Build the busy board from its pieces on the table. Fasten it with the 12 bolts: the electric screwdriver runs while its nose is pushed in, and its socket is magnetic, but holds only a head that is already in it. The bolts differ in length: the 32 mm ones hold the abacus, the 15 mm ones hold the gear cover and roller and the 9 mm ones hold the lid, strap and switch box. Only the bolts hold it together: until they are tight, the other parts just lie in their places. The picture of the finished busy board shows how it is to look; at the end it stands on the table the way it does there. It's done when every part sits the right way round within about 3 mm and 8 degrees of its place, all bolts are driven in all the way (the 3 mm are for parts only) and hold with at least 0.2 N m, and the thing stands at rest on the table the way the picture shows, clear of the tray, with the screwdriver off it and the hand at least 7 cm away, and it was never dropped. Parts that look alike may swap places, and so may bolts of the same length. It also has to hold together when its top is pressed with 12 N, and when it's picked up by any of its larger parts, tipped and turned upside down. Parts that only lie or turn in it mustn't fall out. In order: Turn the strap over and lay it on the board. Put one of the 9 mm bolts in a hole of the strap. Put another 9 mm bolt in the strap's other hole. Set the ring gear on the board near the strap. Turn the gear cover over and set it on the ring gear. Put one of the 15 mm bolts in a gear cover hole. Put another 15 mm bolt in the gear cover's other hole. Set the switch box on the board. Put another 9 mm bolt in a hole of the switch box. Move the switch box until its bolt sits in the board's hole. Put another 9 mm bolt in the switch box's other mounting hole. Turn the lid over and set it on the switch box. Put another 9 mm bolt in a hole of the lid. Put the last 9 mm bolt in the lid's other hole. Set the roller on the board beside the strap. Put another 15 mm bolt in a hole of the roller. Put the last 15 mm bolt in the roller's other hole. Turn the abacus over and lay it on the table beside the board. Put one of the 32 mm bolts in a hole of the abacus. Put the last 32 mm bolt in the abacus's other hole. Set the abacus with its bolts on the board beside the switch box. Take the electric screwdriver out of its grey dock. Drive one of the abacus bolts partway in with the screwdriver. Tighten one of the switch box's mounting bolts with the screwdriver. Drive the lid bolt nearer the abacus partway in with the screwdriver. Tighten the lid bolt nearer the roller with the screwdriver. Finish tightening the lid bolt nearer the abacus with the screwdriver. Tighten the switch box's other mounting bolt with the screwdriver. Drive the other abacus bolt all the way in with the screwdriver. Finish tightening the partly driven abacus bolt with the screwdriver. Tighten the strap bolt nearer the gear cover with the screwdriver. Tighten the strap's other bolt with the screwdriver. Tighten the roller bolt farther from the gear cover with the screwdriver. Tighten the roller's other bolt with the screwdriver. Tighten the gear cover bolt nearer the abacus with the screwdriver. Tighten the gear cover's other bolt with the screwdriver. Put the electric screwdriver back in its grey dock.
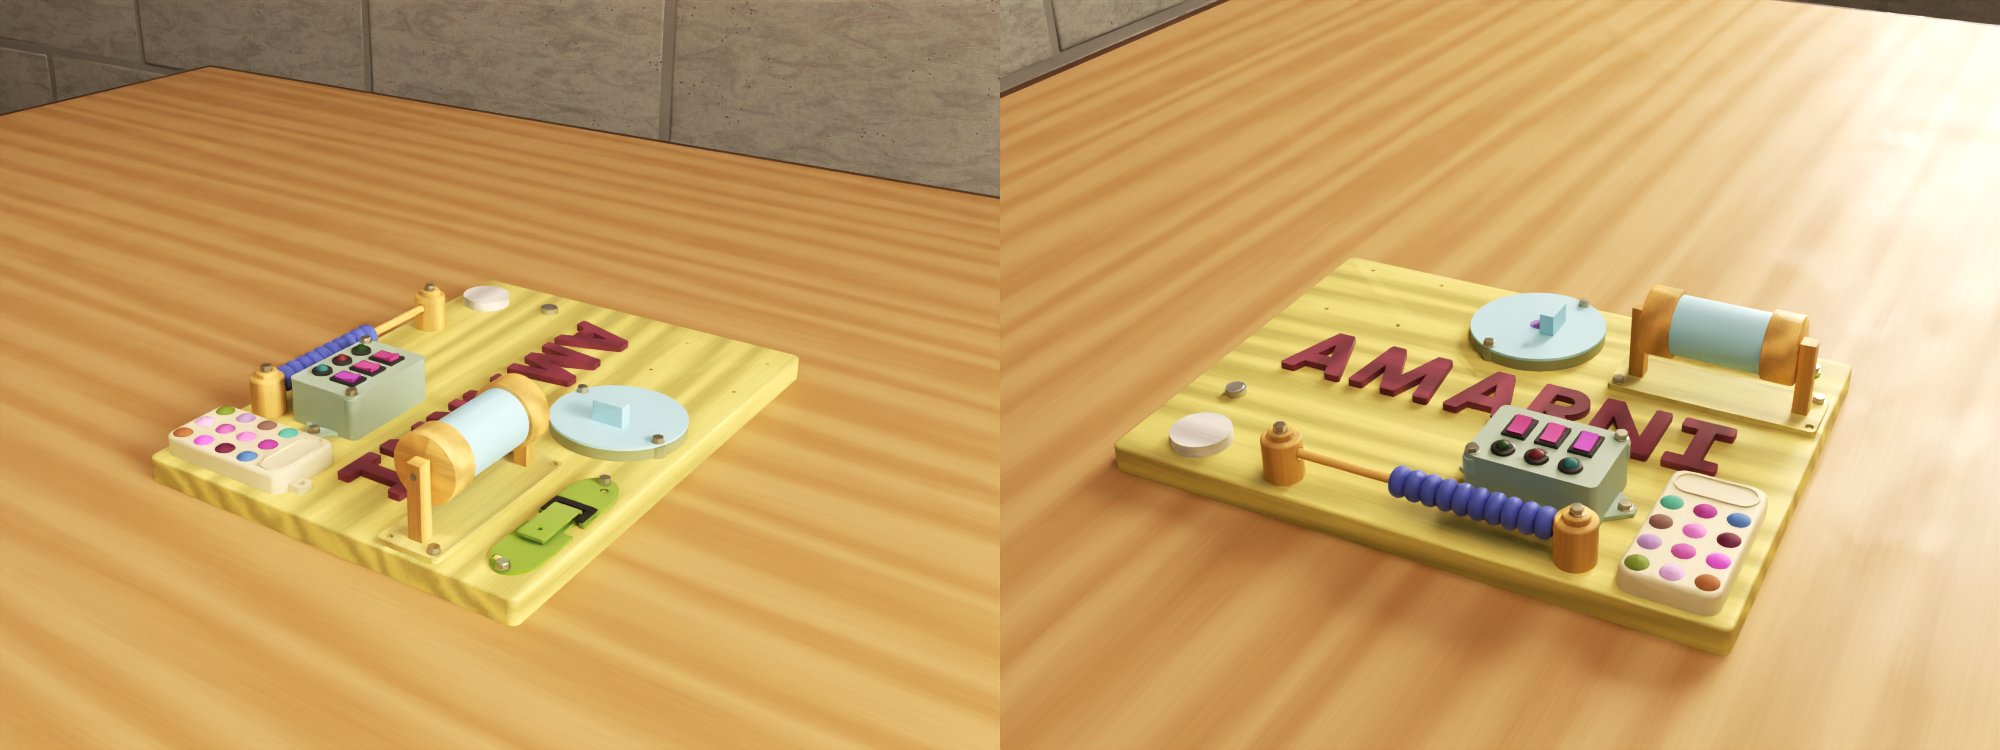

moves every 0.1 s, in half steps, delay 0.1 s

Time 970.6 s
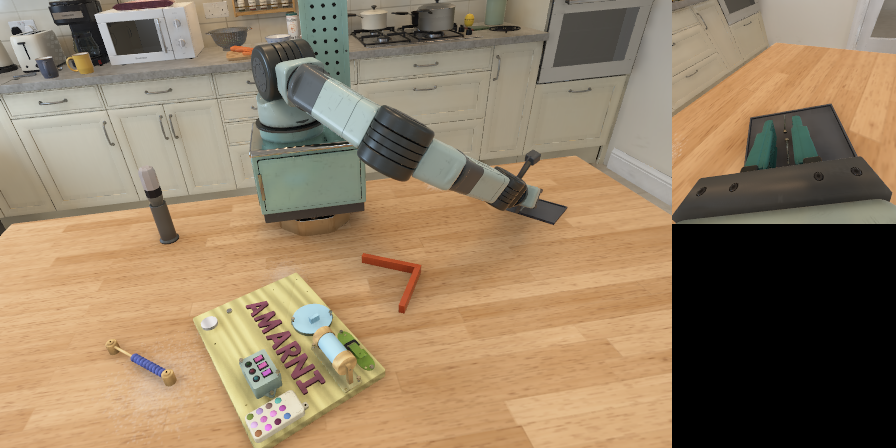C533 R615633484560547565573500432025e519563412

hold
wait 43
R501504502500502500491
R501510506500504500500
R503514510502506499487
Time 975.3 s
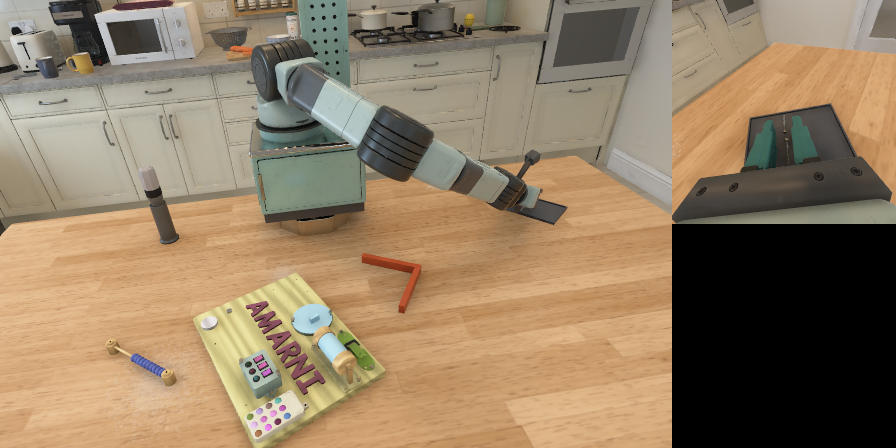C533 R615634484561547564572500431016e519564412

R506516511502508499500
R507516510500506500500
R507512510
R508508507
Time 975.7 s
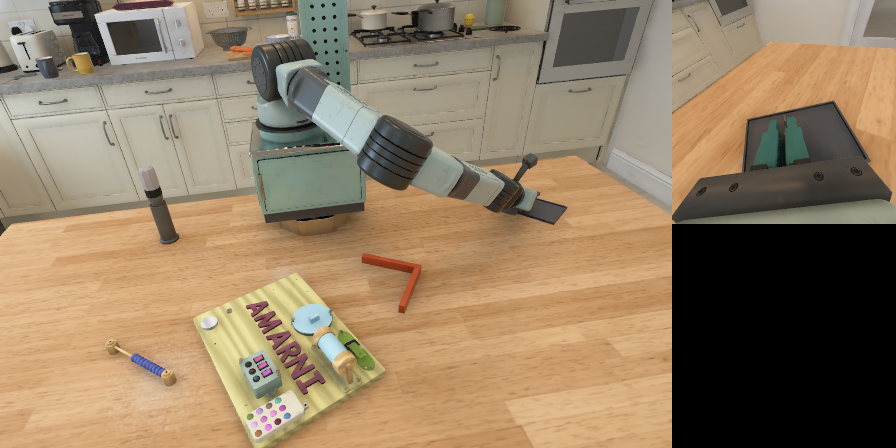C533 R616637486563547562570500428012e520568413

hold
hold
R501500502
R501500502500500500489
hold
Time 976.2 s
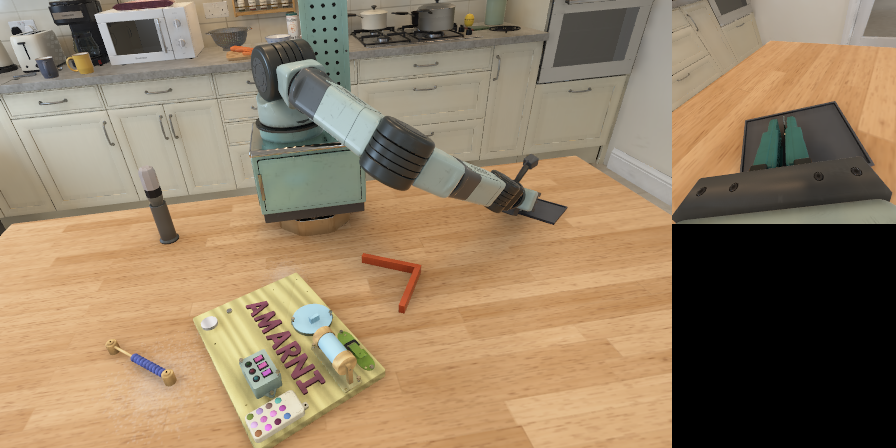C533 R617637486563547562570500428012e520568414

hold
hold
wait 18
R499496498
R497484495
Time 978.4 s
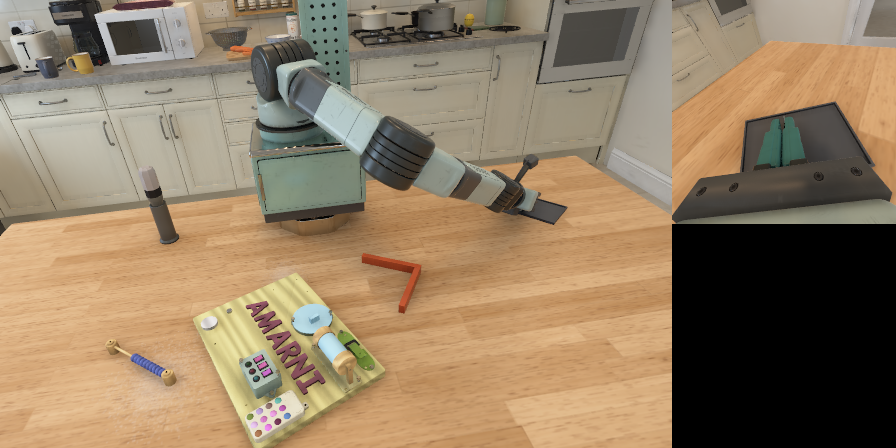C533 R617637487563547562570500428006e520568414

R494472485496502497500
R484468461491504496500
R471470436486506494500
R457480418482506491500
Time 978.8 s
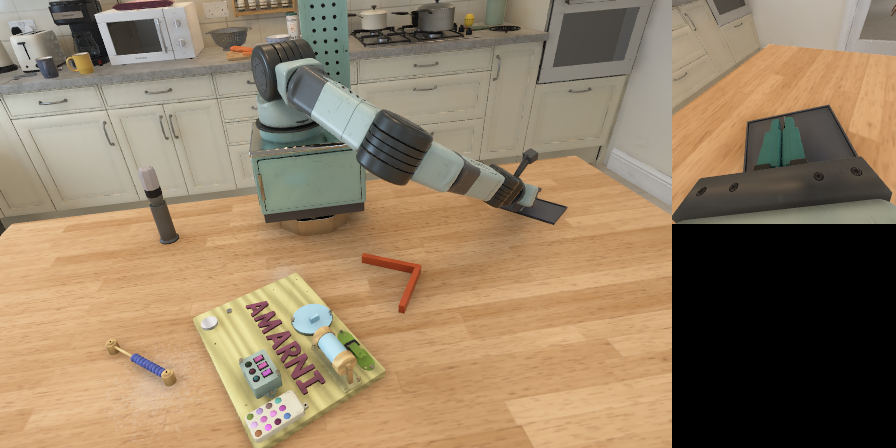C533 R615632481565548558568495427006e515561409

R448486410479506491500
R442490406477506491500
R438492404476508492500
R433492402476508492500
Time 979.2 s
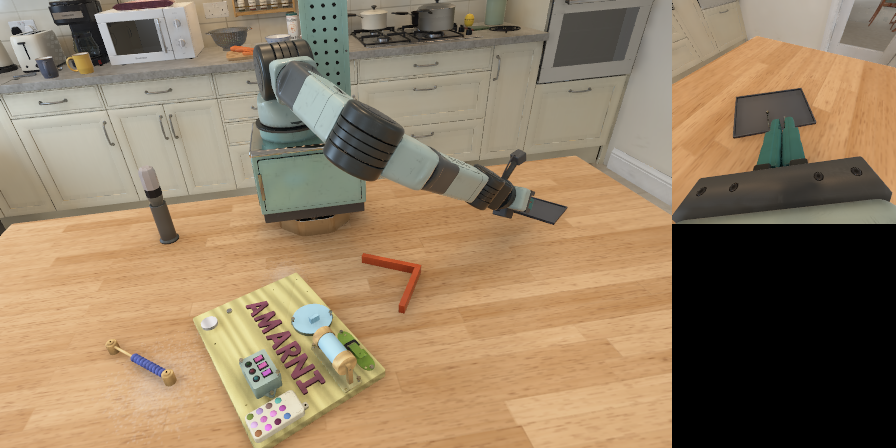C533 R604629463571552547564480426006e499555400

R430492406474508493500
R434490413475506495500
R434490417473506496500e432450486
R430488417471506497500
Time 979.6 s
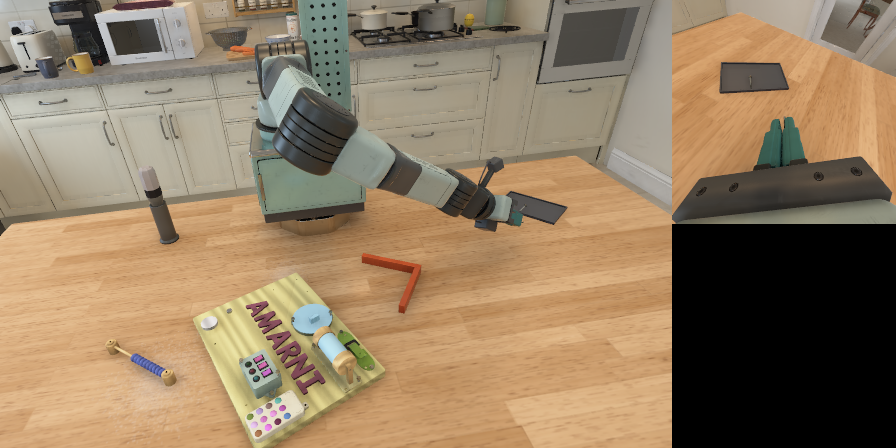C533 R590627444576556534559464428006e483547395

R423486418472506499500
R423484421473506500500
R425482426471506501500
R423484425472506503500
